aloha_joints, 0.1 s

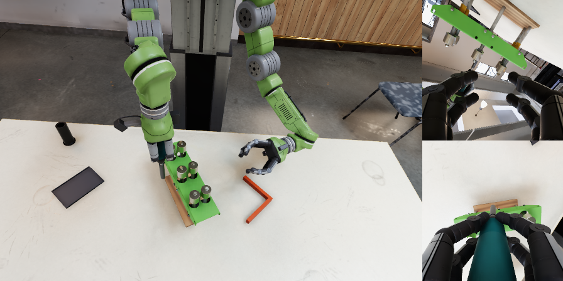R joints -14 7 69 38 117 150 -68, 553 -80 1058, 0 -1 -100, -94 -34 1, 7, tips 19 -11 146, 18 12 145, -18 12 145, -18 -12 145. L joints 39 -7 23 49 128 -122 -133, 458 185 916, 50 -87 -1, 75 43 -50, 42, tips 18 29 147, 18 -29 147, -18 -29 146, -18 29 147. Torso joints 810. Base. Camera 970 25 1591, -66 4 -75, -2 100 7
[0.686, -0.124, 0.409, 0.857, 2.234, -2.128, -2.319, 0.33, 0.018, 0.029, 0.147, 0.018, -0.029, 0.147, -0.018, -0.029, 0.146, -0.018, 0.029, 0.147, -0.248, 0.119, 1.200, 0.661, 2.051, 2.622, -1.186, 0.06, 0.019, -0.011, 0.146, 0.018, 0.012, 0.145, -0.018, 0.012, 0.145, -0.018, -0.012, 0.145, 0.810, 0.000, 0.000, 0.000]

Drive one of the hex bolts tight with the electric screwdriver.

[0.687, -0.122, 0.408, 0.854, 2.236, -2.130, -2.321, 0.33, 0.018, 0.028, 0.147, 0.018, -0.029, 0.147, -0.018, -0.029, 0.146, -0.018, 0.030, 0.147, -0.333, 0.279, 1.097, 0.612, 2.054, 2.621, -1.100, 0.00, 0.018, 0.008, 0.135, 0.022, -0.016, 0.130, -0.014, -0.015, 0.131, -0.014, 0.016, 0.128, 0.811, 0.000, 0.000, 0.000]
